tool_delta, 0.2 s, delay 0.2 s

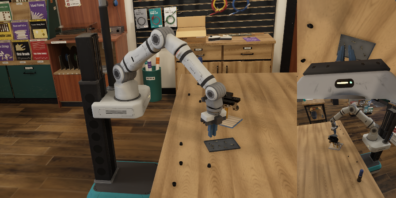R 251 697 1230, -4 99 11, 90 -1 43, 11. Base. Camera 758, -3 38 93, 100 7 0

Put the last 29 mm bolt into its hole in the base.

R491491531501487491500
